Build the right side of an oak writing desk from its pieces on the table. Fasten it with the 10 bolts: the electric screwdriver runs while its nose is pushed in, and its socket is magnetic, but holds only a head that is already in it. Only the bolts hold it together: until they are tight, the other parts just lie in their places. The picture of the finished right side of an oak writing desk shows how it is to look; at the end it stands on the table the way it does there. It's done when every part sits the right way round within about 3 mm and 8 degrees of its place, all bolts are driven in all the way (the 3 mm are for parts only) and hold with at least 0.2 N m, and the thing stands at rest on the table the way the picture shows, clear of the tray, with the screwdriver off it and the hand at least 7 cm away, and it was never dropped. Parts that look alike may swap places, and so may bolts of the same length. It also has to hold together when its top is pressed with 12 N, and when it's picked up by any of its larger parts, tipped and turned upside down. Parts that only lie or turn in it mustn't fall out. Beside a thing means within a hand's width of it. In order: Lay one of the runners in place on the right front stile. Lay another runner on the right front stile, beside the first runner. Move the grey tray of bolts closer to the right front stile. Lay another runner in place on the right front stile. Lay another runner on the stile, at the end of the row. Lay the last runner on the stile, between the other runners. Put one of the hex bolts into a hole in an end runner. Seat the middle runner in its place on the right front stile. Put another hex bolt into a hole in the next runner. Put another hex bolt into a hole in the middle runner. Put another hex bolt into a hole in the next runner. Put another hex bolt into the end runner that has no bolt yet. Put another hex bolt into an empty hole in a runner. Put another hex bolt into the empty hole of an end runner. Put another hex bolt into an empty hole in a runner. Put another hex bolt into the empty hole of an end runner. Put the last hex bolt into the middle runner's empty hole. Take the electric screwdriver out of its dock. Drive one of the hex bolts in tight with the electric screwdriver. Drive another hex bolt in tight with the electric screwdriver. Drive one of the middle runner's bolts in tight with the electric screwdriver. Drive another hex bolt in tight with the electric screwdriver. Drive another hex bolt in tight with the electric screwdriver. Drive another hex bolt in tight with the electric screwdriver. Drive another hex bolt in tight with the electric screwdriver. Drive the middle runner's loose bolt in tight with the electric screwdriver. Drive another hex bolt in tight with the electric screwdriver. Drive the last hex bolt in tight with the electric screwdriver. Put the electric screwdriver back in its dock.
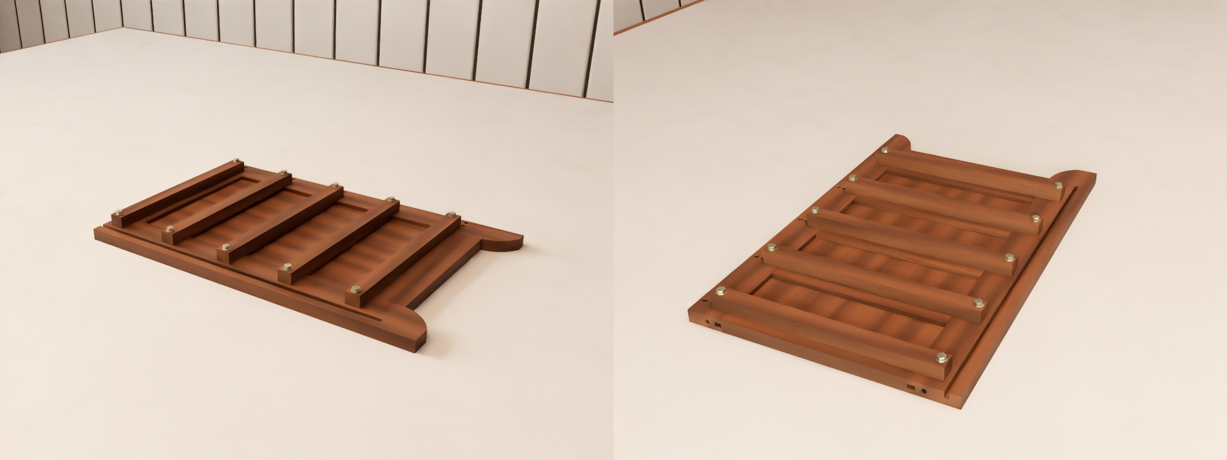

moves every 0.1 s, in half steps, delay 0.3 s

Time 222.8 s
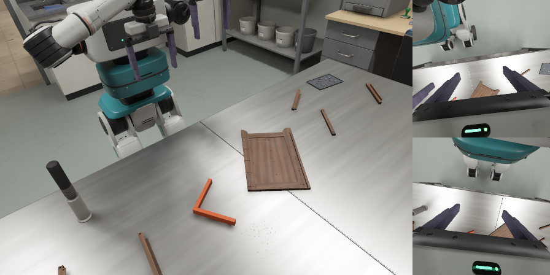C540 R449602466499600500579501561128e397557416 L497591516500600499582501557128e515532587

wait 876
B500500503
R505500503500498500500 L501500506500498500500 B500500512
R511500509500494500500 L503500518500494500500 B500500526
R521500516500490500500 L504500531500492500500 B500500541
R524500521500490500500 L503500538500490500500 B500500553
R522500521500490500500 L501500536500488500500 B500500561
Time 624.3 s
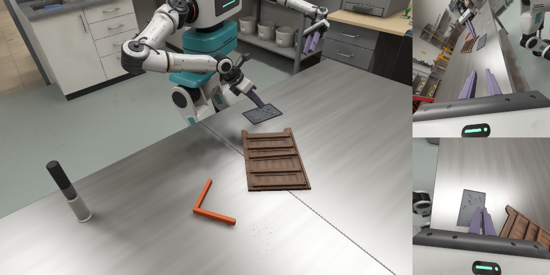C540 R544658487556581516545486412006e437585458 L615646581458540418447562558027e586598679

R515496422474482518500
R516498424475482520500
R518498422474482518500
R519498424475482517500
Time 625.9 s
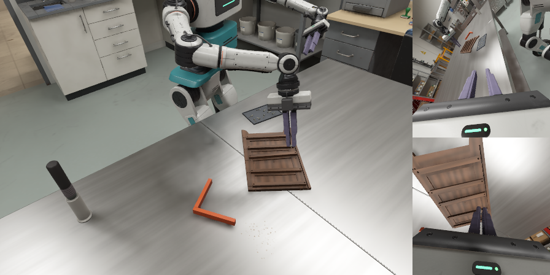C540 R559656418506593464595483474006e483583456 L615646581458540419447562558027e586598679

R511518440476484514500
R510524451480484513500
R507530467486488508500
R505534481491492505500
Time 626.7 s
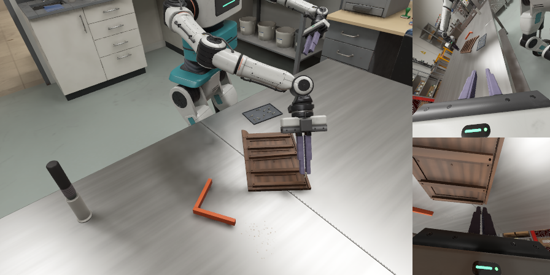C540 R563663397500581441600499498006e497588462 L615646581458540419447562558027e586598679

hold
hold
hold
hold
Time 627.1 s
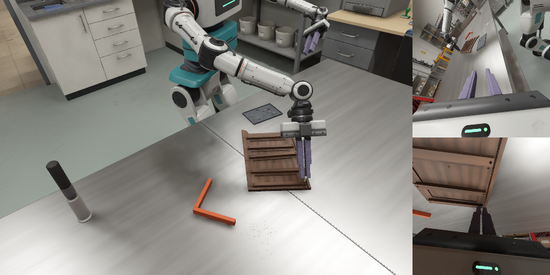C540 R564666396500580440600499499006e498590463 L615646581458540418447562558027e586598679

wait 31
R500502500
R502508499
R503508500
hold
R500500500
R499502498
hold
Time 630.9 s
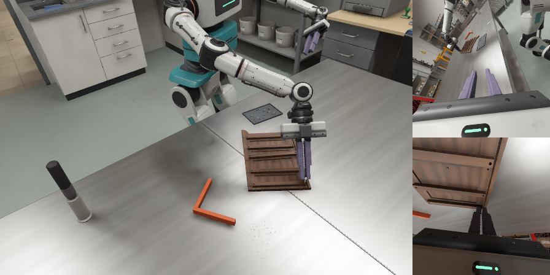C540 R564668396500580440600499499006e499590463 L615646581458540418447562558027e586598679

R501502502
R501502502
R498504501
hold
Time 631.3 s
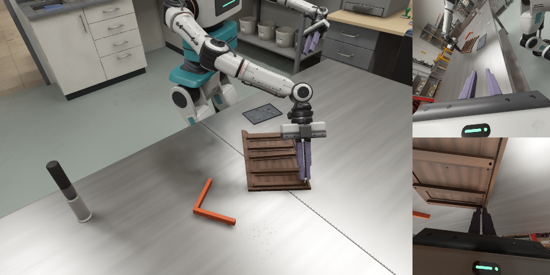C540 R564668396500580440600499499006e499591463 L615646581458540418447562558027e586598679

R499502498
R500502497
R502504499
hold
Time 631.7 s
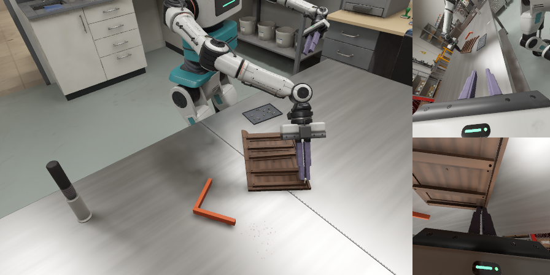C540 R564669396500580440600499499006e499591463 L615646581458540418447562558027e586598679

R501502502
R501502502
R500502500
hold
hold
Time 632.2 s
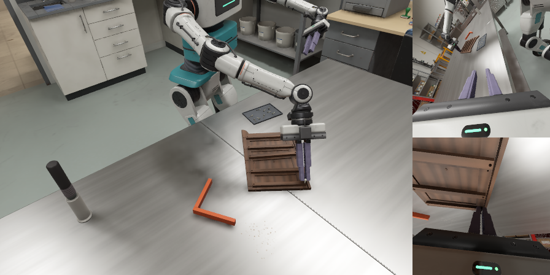C540 R564669396500580440600499499006e499591464 L615646581458540418447562558027e586598679

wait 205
R500502500
R500504500500500500514
R500506500500500500508
hold
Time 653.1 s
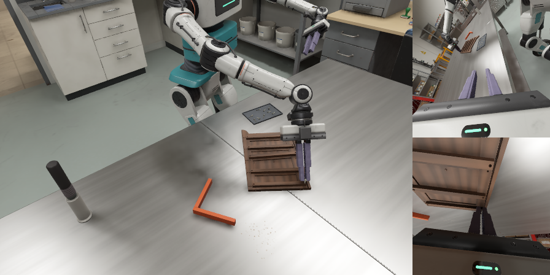C540 R564669396500580440600499499006e499591464 L615646581458540418447562558027e586598679

hold
R500500500
R500486500500504500500
R499464498502508499513
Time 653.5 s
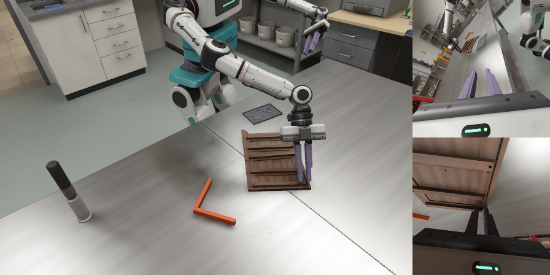C540 R564670396500580440600499499014e499592464 L615646581458540418447562558027e586598679

R497450500505516496500
R492452503506528495500
R490460510508536494500
R485464517508536494500
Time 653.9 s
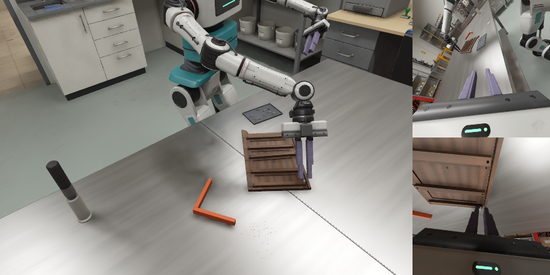C540 R564665396498581441600498494014e499590463 L615646581458540418447562558027e586598679

R482468522507536492500
R478474530507536492500
R476480534508536494500
R476486537508536494500
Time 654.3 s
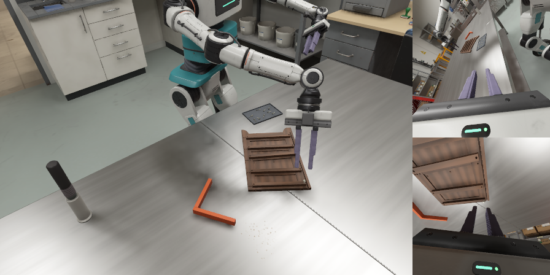C540 R561655399487585449593494465027e503585464 L615646581458540418447562558027e586598679

R474492538508536494500
R473498540508536494500
R474500538508536494500
R474502538508536494500
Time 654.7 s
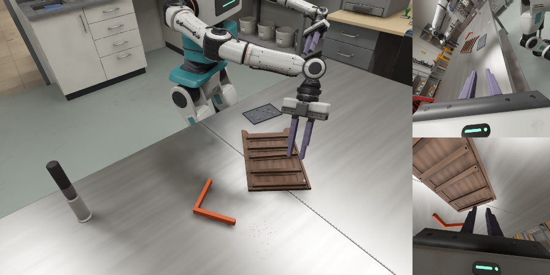C540 R556652407478588458580491440027e501583463 L615646581458540418447562558027e586598679

R474504538509536493500
R474506538509536493500
R474510538508536494500
R476516537508536494500
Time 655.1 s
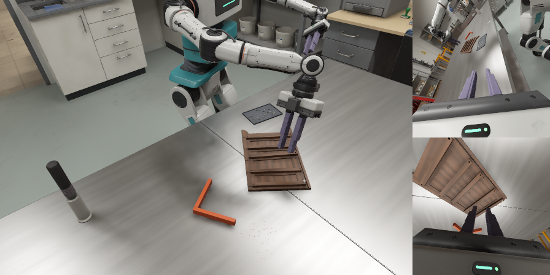C540 R551652415474591469562491422027e499582462 L615646581458540418447562558027e586598679

R479524535509534493500
R481532528509534493500
R486536521508536494500
R492540516508536494500
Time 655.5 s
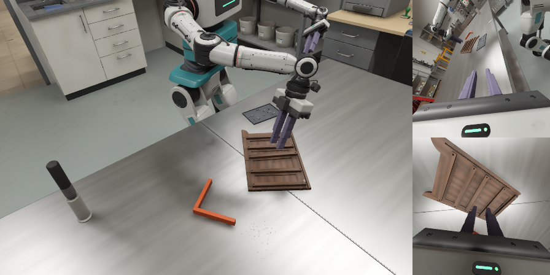C540 R545655423473594482538493408027e494584460 L615646581458540418447562558027e586598679

R496542511508530494500
R498540507506524495500
R498534501503514498500
R500524500
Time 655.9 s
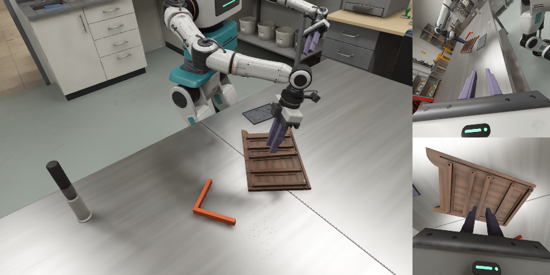C540 R543663427474597495512498401027e492588459 L615646581458540418447562558027e586598679

R501514502
hold
hold
hold
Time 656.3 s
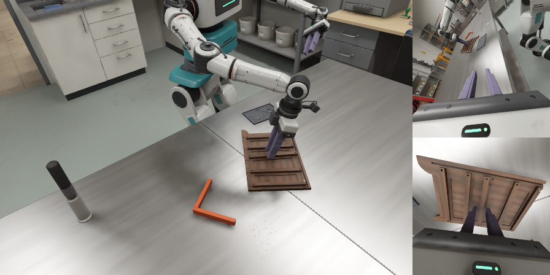C540 R543669428476597500503500400027e493591461 L615646581458540418447562558027e586598679

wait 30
R500500500500500500473
hold
hold
hold
hold
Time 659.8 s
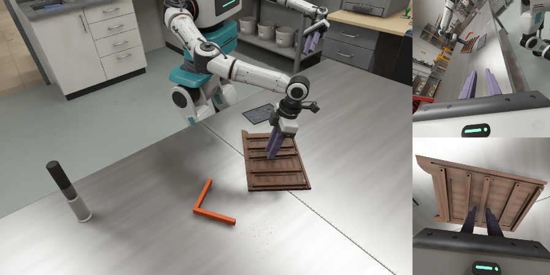C540 R543670428476597499504500400027e493592461 L615646581458540418447562558027e586598679

hold
hold
hold
hold
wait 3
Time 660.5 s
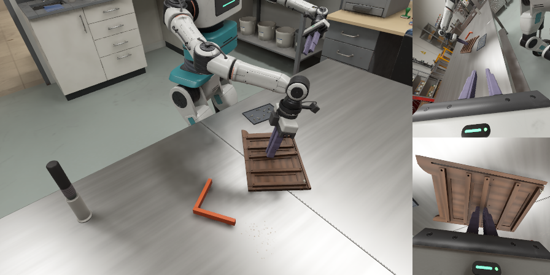C540 R543670428476597499504500400011e493592461 L615646581458540418447562558027e586598679

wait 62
R499486496500502500500
R499470493500504503500
R500478487
R502500483500502503500
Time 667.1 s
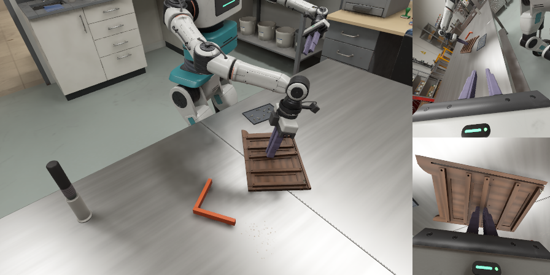C540 R543669427476597499503500400011e493591461 L615646581458540418447562558027e586598679

R500514487500502503500
R501514494501502502500
R499508498
hold
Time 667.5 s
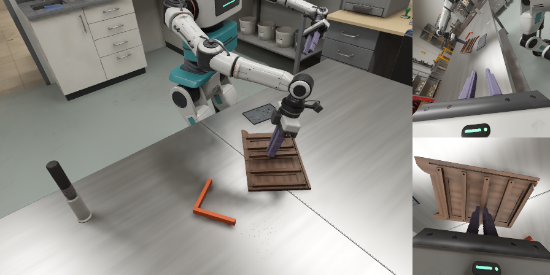C540 R543667425473596500501500400011e497590462 L615646581458540418447562558027e586598679

hold
hold
hold
R500500500
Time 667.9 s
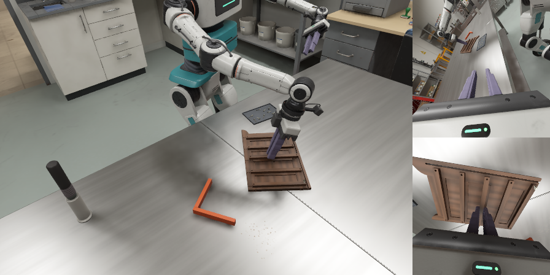C540 R543668424473596501500501400011e498591463 L615646581458540418447562558027e586598679

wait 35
R500500500500500503500
R498498501499500506500
hold
R500502500
R500504497
R503502498
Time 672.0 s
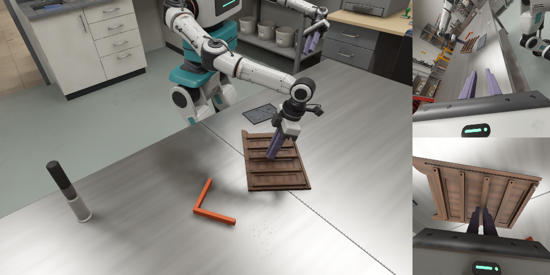C540 R542668424471596501500501400011e500591464 L615646581458540418447562558027e586598679

hold
R503500500
R501504502500500497500
R501504502499500496500
